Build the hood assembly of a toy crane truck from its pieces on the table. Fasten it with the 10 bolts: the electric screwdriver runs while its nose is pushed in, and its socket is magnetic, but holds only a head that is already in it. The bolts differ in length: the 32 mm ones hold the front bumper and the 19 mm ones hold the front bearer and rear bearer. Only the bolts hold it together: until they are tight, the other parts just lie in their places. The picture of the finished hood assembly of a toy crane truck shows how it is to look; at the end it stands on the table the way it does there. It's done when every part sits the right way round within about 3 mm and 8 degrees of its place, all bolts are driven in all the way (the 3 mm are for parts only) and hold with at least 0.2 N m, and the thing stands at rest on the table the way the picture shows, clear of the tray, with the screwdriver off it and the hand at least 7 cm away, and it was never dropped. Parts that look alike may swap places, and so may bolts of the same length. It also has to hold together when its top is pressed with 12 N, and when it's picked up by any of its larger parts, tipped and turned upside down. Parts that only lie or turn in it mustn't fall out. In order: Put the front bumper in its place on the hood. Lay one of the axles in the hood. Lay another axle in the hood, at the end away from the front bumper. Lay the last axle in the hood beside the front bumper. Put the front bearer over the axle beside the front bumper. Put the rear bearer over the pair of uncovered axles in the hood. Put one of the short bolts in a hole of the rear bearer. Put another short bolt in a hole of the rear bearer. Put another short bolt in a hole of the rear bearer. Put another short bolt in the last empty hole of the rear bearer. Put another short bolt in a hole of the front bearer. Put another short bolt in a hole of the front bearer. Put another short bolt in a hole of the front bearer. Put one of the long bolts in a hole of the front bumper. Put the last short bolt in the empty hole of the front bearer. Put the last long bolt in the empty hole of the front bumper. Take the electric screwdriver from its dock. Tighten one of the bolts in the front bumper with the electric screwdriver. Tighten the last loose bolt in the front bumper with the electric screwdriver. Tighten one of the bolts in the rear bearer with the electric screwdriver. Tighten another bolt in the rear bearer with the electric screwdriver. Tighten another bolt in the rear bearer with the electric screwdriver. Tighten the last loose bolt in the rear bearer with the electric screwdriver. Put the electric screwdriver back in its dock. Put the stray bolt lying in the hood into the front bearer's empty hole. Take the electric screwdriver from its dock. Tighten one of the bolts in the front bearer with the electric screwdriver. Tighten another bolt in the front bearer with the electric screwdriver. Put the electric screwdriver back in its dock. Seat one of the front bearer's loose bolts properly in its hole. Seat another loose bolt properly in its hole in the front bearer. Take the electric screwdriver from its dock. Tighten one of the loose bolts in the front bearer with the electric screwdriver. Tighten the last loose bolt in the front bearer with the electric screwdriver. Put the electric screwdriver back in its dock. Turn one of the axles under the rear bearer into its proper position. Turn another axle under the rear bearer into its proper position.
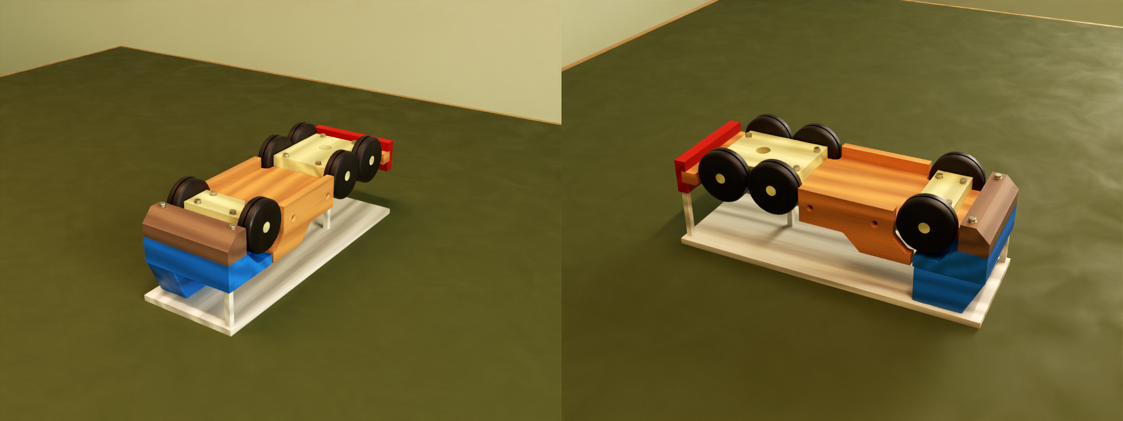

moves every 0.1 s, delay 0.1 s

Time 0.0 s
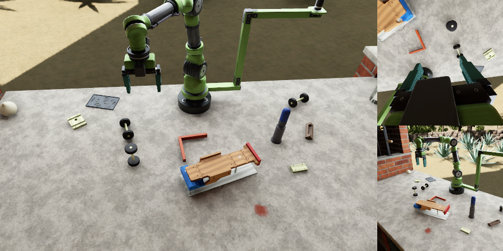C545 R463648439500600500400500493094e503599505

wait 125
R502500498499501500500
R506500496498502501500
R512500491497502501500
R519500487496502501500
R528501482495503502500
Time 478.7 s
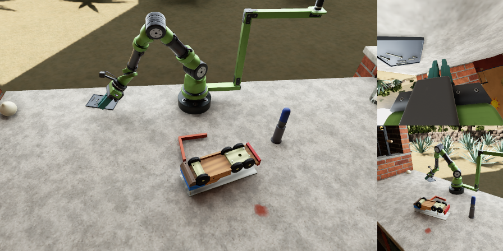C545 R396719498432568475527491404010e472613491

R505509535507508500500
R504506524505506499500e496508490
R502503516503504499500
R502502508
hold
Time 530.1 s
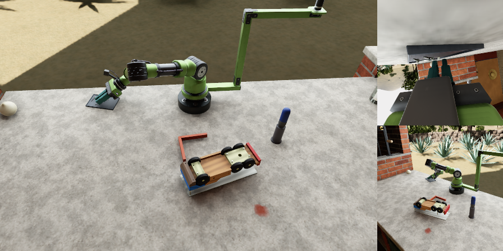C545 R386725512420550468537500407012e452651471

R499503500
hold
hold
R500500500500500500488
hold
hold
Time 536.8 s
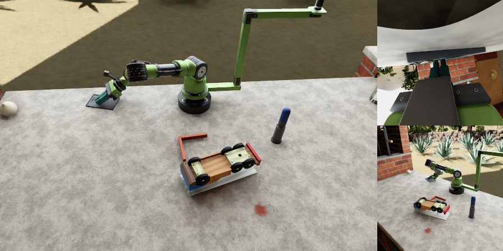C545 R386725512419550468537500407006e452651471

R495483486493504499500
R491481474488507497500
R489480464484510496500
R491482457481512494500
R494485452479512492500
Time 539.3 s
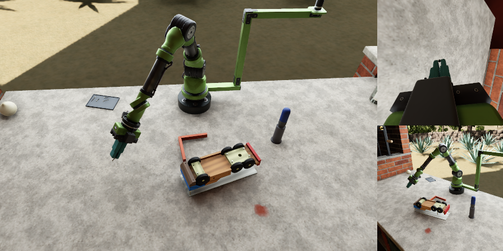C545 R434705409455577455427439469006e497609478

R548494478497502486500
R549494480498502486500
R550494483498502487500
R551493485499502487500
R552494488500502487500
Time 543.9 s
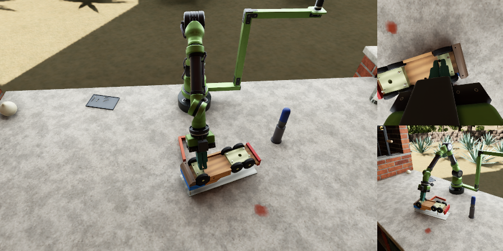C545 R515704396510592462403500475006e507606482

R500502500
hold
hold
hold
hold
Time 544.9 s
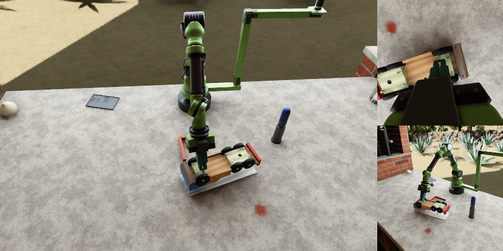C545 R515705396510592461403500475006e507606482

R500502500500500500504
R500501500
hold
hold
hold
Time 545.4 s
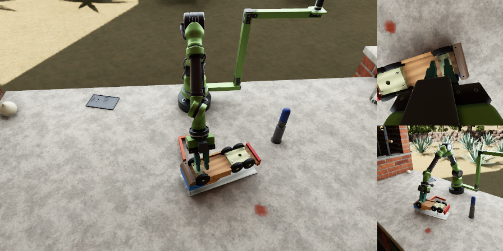C545 R515706396510592461403500475021e507607481

hold
hold
hold
hold
hold
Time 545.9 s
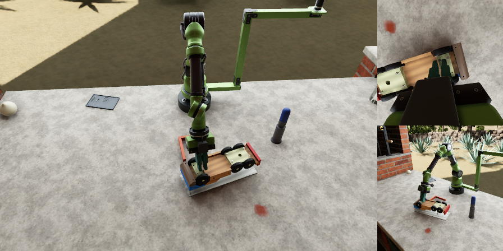C545 R515706396510592461403500475010e507607481

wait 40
R500497501
R500493501
R497488503501501499500
R494484506504502498500
R484486510507503498500
R471490515510504497500
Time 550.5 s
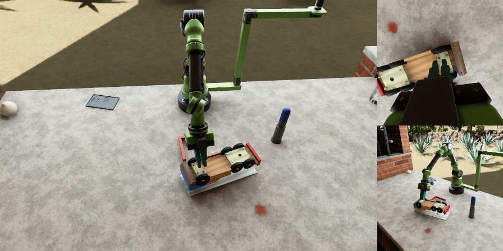C545 R513700398511593465403503477010e506605485

R460495520512505496500
R454498523512505497505
R452500525512505497500
R453500526511504497500
R453501527510504498500
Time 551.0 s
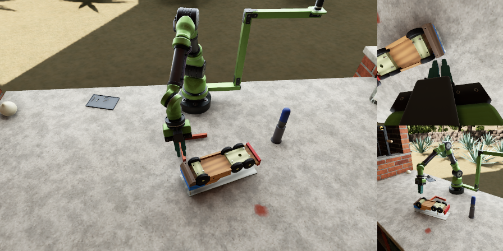C545 R493698409514597482402511486014e500605486

R453501527510504499497
R453501528510504498500
R454501529510504498500
R455502530510504499507
R456502531510504499500
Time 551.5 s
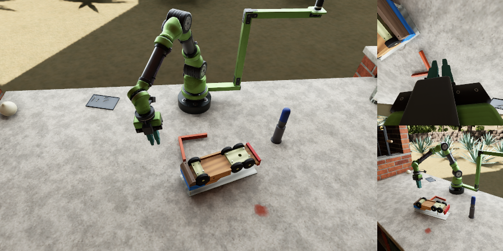C545 R466698425518598500402518497012e491607485

R457502533509504499500
R457503533509504500500
R458503534509504500500
R458503535509504499500
R458504536509503499500
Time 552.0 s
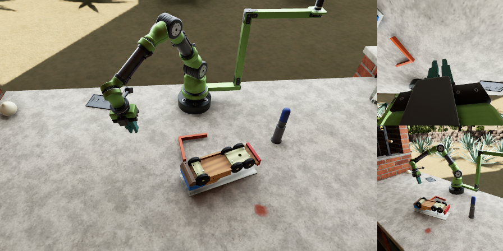C545 R445700441520597514402519507012e483611483

R458504536510503500500
R458504536510504500500
R459505536509504500500
R461505537509503500500
R462505538509503501500
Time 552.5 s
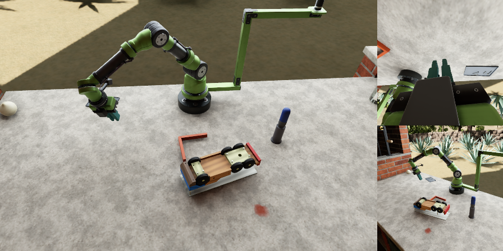C545 R421702463523593530403518518012e469620481

R463506539510504501500e480521493
R464508540510504501500
R465509540510503501500e480528490
R464509541510503501500e479533490
R465510540510503501500e477537492
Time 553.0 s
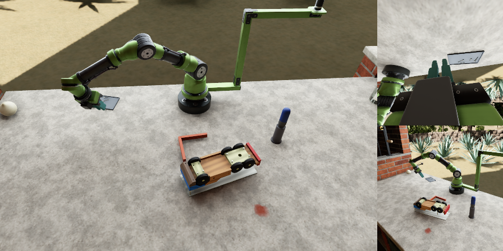C545 R401706484524586545405513527012e457634477

R466513541510503501500e476541496
R469517540511503501500e476546499
R471520538512504502500e476550503
R477521532511503502500e480548506
R484522523509502502500
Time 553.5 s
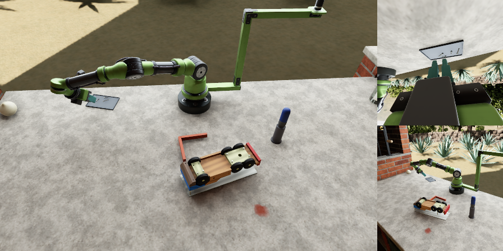C545 R384714505527576559407505535012e444659478

R491520514507501502500
R496514507505501501500
R498508502
hold
hold
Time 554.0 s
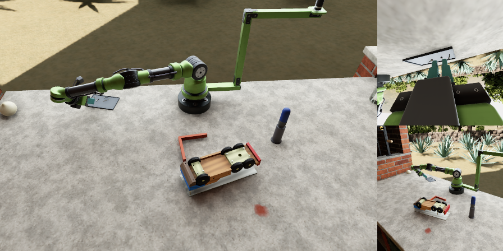C545 R381722510527570566407500537012e441667480

hold
hold
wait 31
R500500502
R501501505
R503503509e503498494
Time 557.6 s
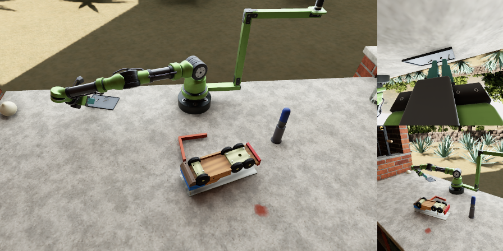C545 R381722511527571566407501537012e442667480

R505504514
R506504518
R507505519
R506506516
R503507509
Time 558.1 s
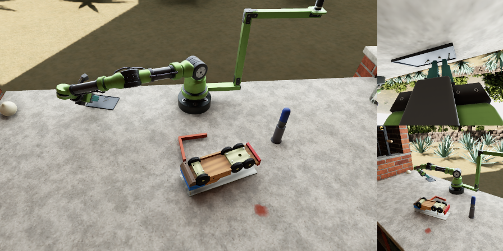C545 R384725520527571566407501537012e444663478

R501507503
R500506501
R500503500
hold
R500501500500500500488
hold
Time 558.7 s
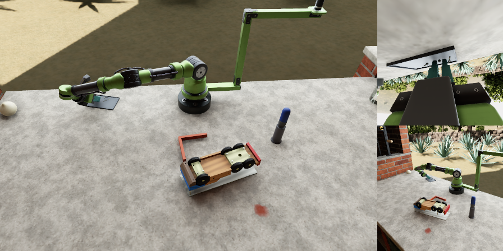C545 R384727521527571566407500537012e443664478

hold
hold
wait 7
R501500500
R501497500
R500493500500498500500
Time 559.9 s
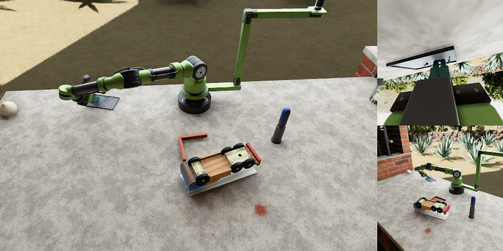C545 R385727521527571566407500537006e443664478

R499493500500490500500
R498495500500481500500
R498497500500476500500
R498499500500475500500
R498503500500480500500
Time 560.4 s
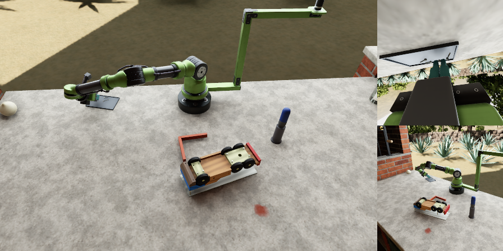C545 R384724521507571570400501510006e452653469

R498505499500487500500
R499506500
R500505500500498501514
R500504500500500500505
hold
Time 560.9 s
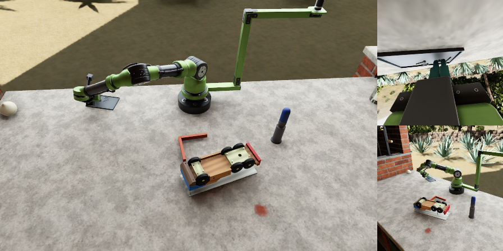C545 R383727521495571571400500493006e455652467

R500500500
hold
hold
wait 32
R500498500
R500494500
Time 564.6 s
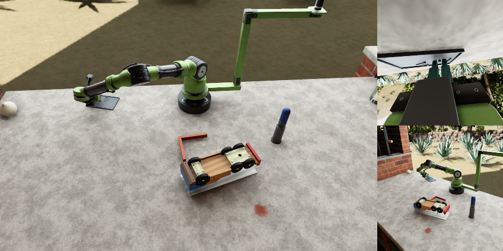C545 R383727521496571571400501494011e454652468

R501491496503500501500
R501491486508500501500
R502492477513500501500e511523480
R502494472514500501500
R502496473513500501500
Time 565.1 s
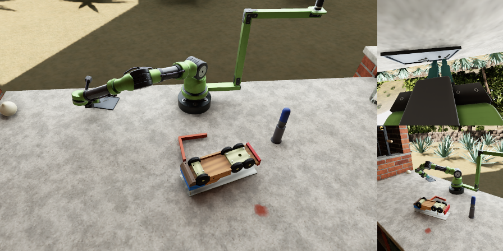C545 R384722514495561579400500493011e459658461

R501498481510500501500
R501499489507500500500
R501499496
hold
R500500500
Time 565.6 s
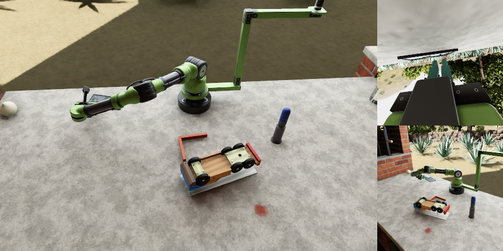C545 R384721507494550587400500493011e460664458

hold
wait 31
R500500502
R499501506
R499502512
R499503518500501500500
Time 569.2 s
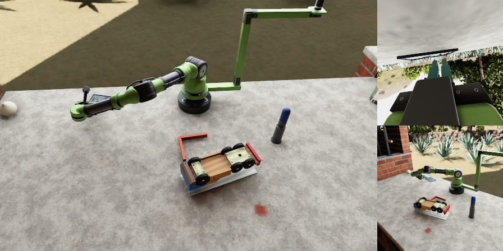C545 R384722508494550587400500493011e459664458

R498504523
R498504525500501500500
R498505521
R499508513
R499509505
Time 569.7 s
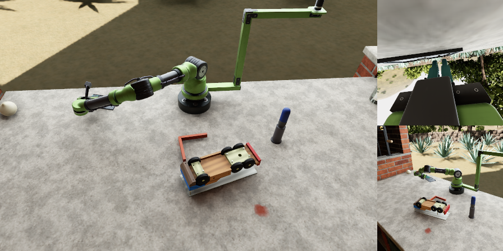C545 R383724520496550587400500495011e456664461

R500506502
R500503500
hold
hold
R500501500500500500489
hold
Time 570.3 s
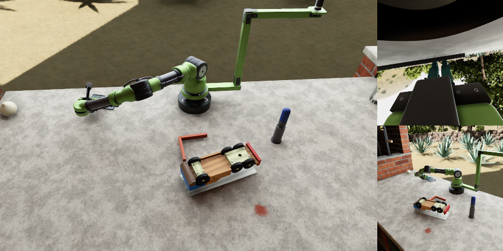C545 R383726520496549587400500495011e456665461

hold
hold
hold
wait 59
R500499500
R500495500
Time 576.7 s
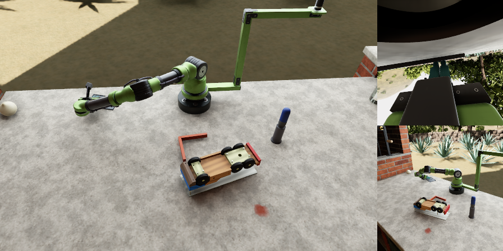C545 R383726520496549587400500495006e456665461

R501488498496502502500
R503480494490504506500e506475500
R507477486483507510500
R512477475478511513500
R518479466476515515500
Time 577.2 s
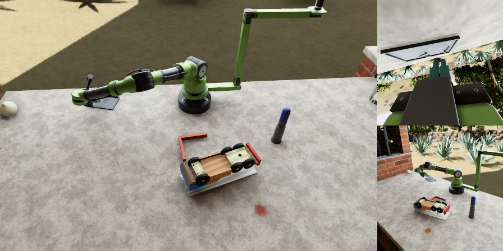C545 R386717514496567574401487506007e460650462

R524481460476517514500
R528484457478517513500
R529487455481518511500e531472498
R530489455484518509500
R531491456486518508500
